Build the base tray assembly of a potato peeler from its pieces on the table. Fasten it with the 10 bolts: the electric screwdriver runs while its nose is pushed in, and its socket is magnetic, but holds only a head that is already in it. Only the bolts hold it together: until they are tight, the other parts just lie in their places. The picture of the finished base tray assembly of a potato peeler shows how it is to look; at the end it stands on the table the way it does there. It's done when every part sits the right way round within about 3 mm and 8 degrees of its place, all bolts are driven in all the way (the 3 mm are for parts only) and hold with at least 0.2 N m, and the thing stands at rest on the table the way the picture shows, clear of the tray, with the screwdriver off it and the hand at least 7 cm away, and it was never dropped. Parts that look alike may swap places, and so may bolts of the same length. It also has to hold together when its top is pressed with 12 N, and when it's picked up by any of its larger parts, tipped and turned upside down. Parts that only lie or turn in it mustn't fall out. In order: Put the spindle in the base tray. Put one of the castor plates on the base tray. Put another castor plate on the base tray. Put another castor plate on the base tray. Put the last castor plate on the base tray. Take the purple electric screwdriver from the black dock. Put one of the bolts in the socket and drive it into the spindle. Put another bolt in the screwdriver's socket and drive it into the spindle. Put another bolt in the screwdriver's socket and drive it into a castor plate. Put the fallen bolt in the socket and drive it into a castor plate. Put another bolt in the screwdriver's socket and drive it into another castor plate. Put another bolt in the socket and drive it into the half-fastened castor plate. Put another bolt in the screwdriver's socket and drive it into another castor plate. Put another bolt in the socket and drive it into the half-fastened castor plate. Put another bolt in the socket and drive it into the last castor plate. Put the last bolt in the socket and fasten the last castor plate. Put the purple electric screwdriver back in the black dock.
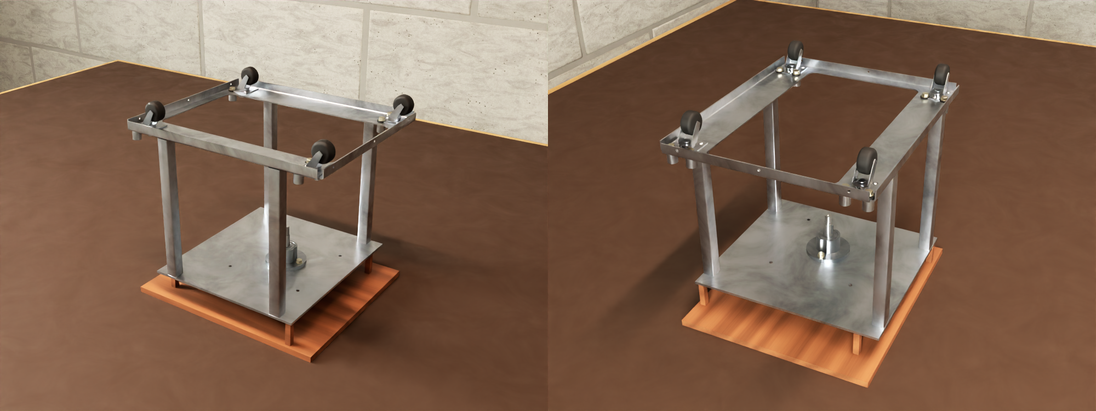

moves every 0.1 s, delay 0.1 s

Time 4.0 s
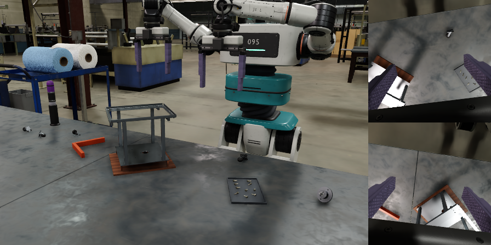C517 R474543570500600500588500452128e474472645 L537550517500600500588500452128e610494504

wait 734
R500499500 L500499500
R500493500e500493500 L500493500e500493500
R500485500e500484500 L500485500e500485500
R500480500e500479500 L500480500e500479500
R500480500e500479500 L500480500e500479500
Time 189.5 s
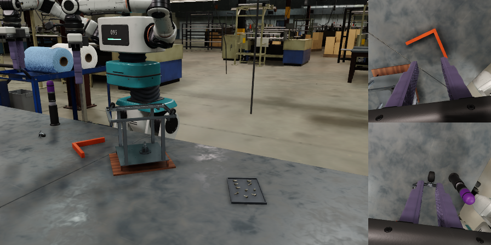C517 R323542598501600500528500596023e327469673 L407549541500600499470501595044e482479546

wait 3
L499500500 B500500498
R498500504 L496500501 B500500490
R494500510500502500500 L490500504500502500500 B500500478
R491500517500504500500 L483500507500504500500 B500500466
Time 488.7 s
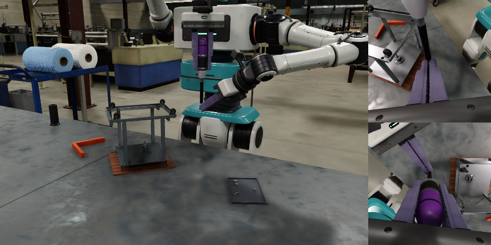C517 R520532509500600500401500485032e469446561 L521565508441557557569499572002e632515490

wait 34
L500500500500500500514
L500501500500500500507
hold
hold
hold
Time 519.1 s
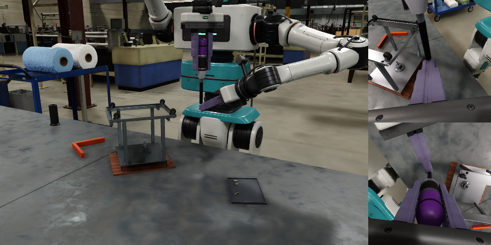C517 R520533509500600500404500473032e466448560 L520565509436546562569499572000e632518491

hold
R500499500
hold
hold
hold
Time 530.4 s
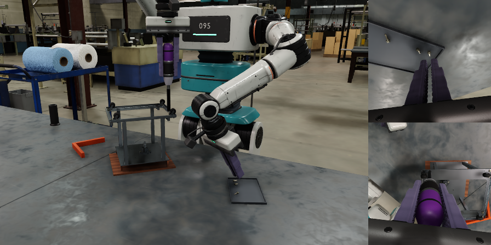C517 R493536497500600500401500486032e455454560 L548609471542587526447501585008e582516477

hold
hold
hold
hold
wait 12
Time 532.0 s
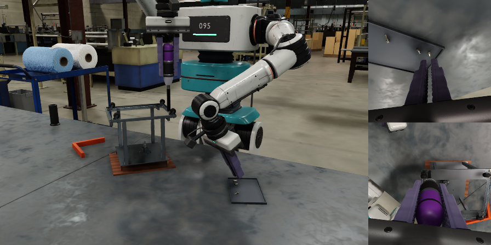C517 R493536497500600500401500486032e455454560 L548609471542587526447501585008e582516477

hold
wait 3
R500501501 L500502500
R499504501499499500500 L499505500
R499505501 L499507501
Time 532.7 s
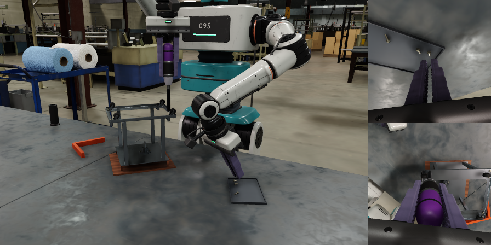C517 R493536497500600500401500486032e455454560 L548609471542587526447501585008e582516477

R500503501 L500506501
R501502501 L500505500
L500505500
R500500500
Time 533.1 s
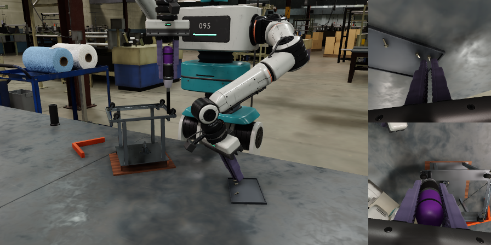C517 R493538497500600500401500485032e454454560 L548612471542587526447501585008e581518478

hold
L501501500500500500492
hold
hold
hold
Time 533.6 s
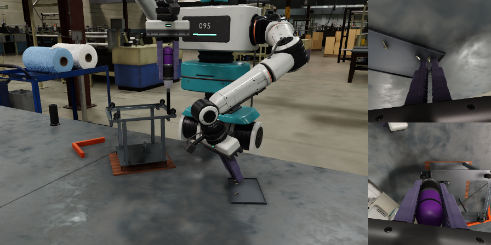C517 R492539497500600500401500485032e454454560 L548613471542587526447501585008e581518478

hold
hold
hold
hold
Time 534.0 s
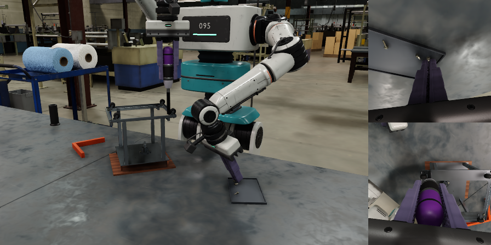C517 R493539497500600500401500485032e454454560 L548613471542587526447501585002e581518478

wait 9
R500500501
R500501501
R500501501
R500502500501500500500
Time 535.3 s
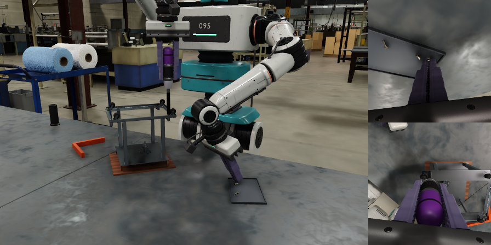C517 R492539497500600499401500485032e454454560 L548613471542587526447501585002e581518478

hold
hold
hold
hold
hold
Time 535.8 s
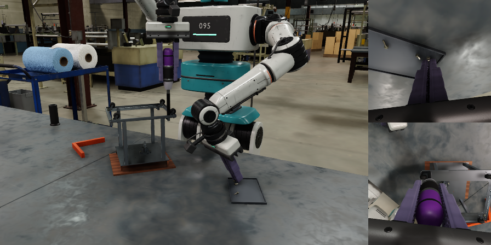C517 R492540497500600500401500485032e454455560 L548613471542587526447501585002e581518478

hold
hold
hold
hold
R500500501 L500498501
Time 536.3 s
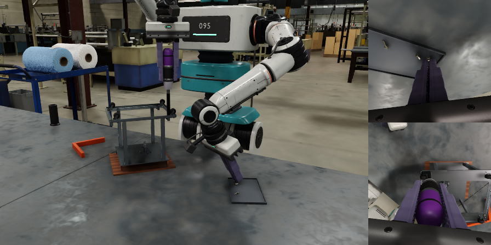C517 R492540497500600500401500485032e454455560 L548613471542587526447501585002e581518478

R500502500 L500493501
R500504500501500500500 L499485501501501501500
R501505500 L498477502502502502500
R500507501e502499498 L495475505504504506500e512483496
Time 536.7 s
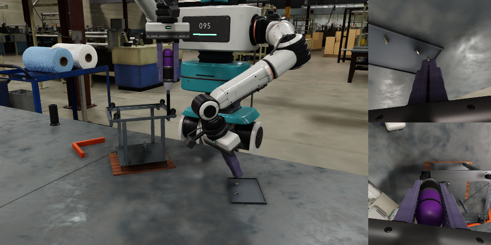C517 R492540497500600500401500485032e454455559 L548608472542587526448499586002e582516477

R500508501 L492479511507508512500
R500507501 L488482518510513519500
L483479522513517525500
R501507501 L481475525514519529500
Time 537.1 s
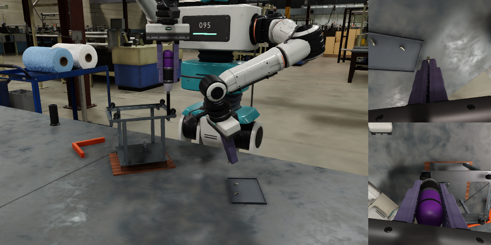C517 R492541497500600500401500485032e455454559 L544599478526592530465479591002e591510476

L480473528513521531500
L480471529510522533500
R500507501 L479470528508521534500
L479470527505520535500
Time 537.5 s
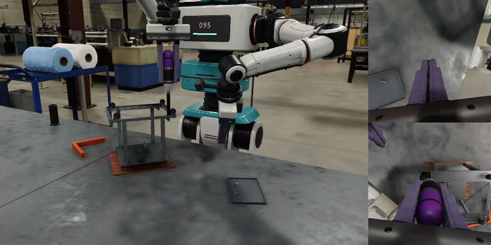C517 R493541497499600500401499485032e455454559 L533584492488589544518459589002e612510479

R500507501 L479470527502519536500
L480470525499518535500
L482473522497515532500
R500507501 L486478518497512526500
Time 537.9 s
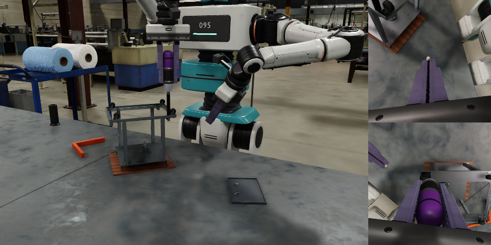C517 R493541497500600500401499485032e455455559 L524571503457576549559481579002e626512486

L490484514498509519500e513500507
L493489510499506513500
R500507501 L496493505499503508500
L498497503500502505500
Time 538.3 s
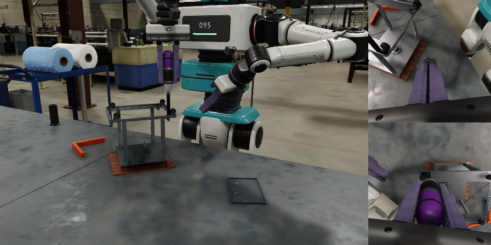C517 R493541497500600500401500485032e455455559 L521566507447567552568497573002e629512488

L499498502
R500507501 L499499500500500501500
hold
hold
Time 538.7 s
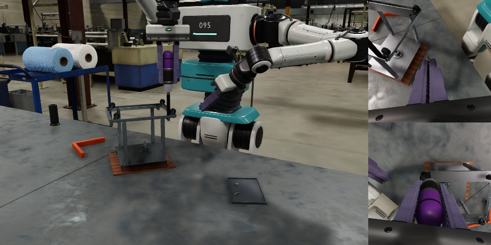C517 R493542497500600500401500485032e455455559 L521565508445565552569500572002e630512488

hold
hold
hold
hold
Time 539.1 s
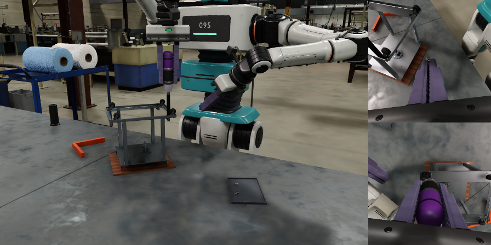C517 R493542497500600500401500485032e455455559 L521565508445565552569500572002e630512488

hold
R500506501
hold
R500506501
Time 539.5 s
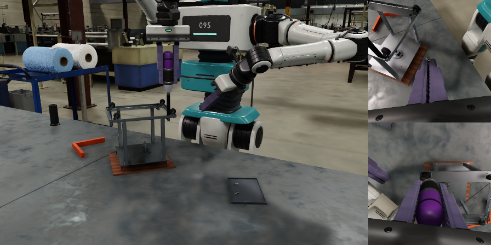C517 R493542497500600500401500485032e455455559 L521565508445565552569500572002e630512488

hold
R500506501
hold
R500507501
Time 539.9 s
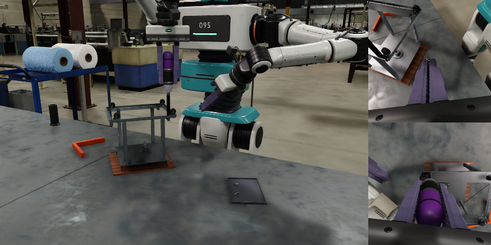C517 R492542497500600500401500484032e454455559 L521565508445565552569500572002e630512488

R500507501501500500500
hold
hold
hold
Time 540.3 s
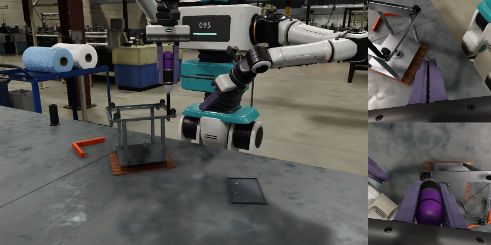C517 R493542497500600500401500485032e455455559 L521565508445565552569500572002e630512488

hold
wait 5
R500505502
R500501502
R500497501
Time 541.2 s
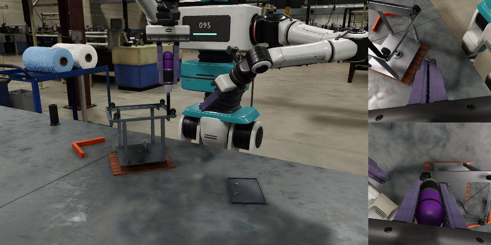C517 R493541497500600500401500484032e455455559 L521565508445565552569500572002e630512488

R500493501
R500488501
R500480501
R501477500500499500500
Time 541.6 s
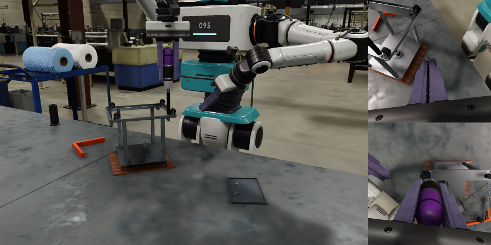C517 R492538497500600501401500484032e455454560 L521565508445565552569500572002e630512488

R502476501500497500500
R504479502500492500500
R507487503500484500500
R510495504500476500500
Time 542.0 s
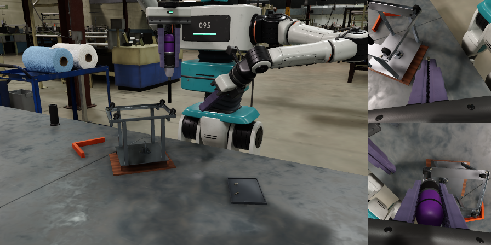C517 R494528498500600501404500471032e455452561 L521565508445565552569500572002e630512488

R515499506500467500500
R517500508500461500500e499504497
R519501508500459499500
R520500508500458499500
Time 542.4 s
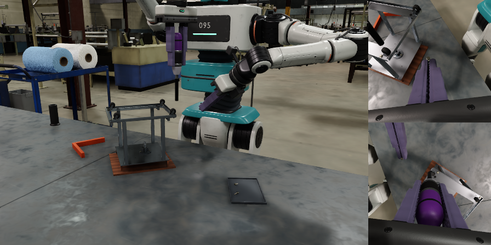C517 R502528501500600500435500424032e455454560 L521565508445565552569500572002e630512488

R519500508500458500500
R518500507501458500500e503506493
R518500507501458500500
R518500508500459500500
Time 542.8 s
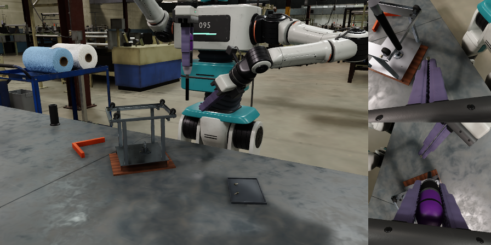C517 R509528504500600500487500401032e455456557 L521565508445565552569500572002e630512488

R518500508500460499500
R516500507500465499500
R512500506500473500500
R509500504500481500500
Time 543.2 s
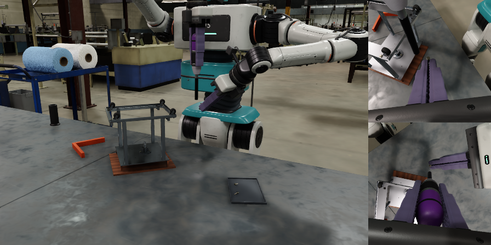C517 R516529507500600500542500409032e456460554 L521565508445565552569500572002e630512488

R506499501500488500500
R503500500501493500500e504499499
R502500501
R501499501500499500500
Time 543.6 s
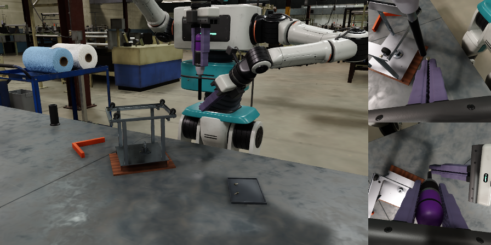C517 R519529508500600501557500418032e458461552 L521565508445565552569500572002e630512488

R501499500499499500500
R500499500
hold
hold
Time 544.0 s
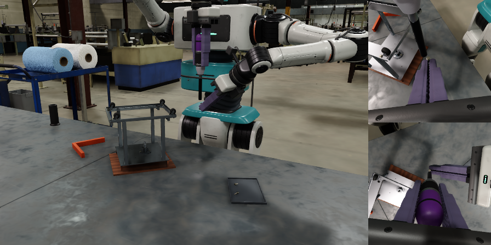C517 R519529508500600500558500418032e458461553 L521565508445565552569500572002e630512488

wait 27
R501501501
R503503502
R504505502
R503505502 L500499500
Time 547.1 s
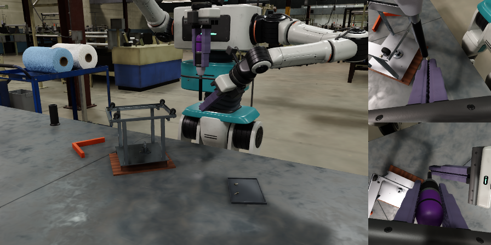C517 R519530509500600500558500418032e458461552 L521565508445565552569500572002e630512488

R501504502
R500503501
R500502500500512500500
R499501499501533500500
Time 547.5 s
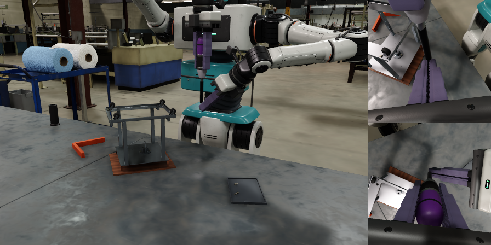C517 R520532509500600500558500418032e458462552 L521565508445565552569500572002e630512488

R499500499501548500500
R500500500500552500500e507484508
R500500501499553500500
R500500501500553500500
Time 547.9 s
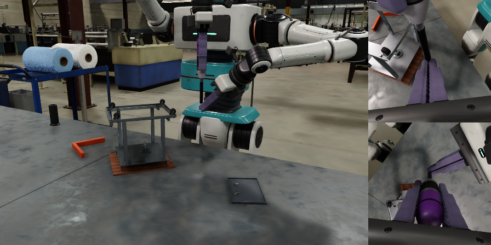C517 R520532509500600500487500401032e461455555 L521565508445565552569500572002e630512488

R500500500500553500500e511484509
R501501500500553500500
R501501501500552500500
R501500501500552500500e516484510
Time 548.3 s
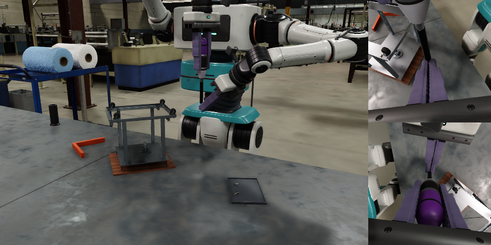C517 R520532509500600500419501442032e466449559 L521565508445565552569500572000e630512488

R500500500500541500500
R500500500500519500500
hold
hold
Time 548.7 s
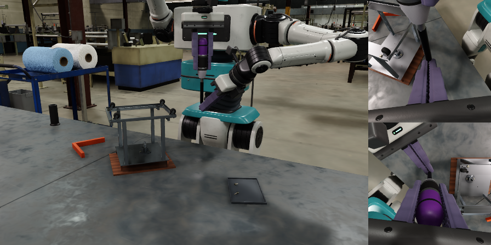C517 R520532509501600500401501485032e469445562 L521565508445565552569500572002e630512488

R500500500500500500500
hold
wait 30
R500497500
R500494501
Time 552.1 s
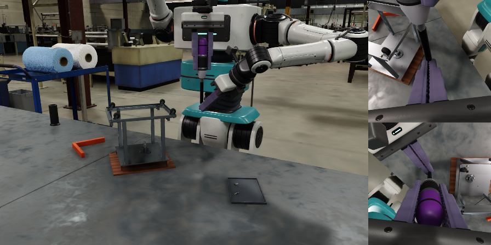C517 R520532509500600500401500485032e469445562 L521565508445565552569500572002e630512488

R500492501500496500500
R499493500500491500500
R499496499500483500500
R500499499500474500500
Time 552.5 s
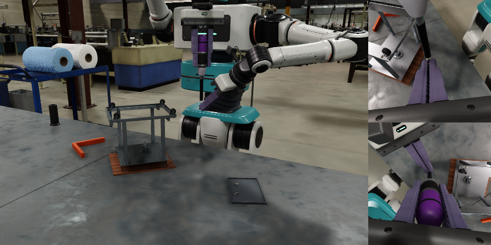C517 R520530509500600500403500475032e468445562 L521565508445565552569500572002e630512488

R500499500500466500500
R499498500500459500500
R499498499500456500500e490512493
R499499499500455500500
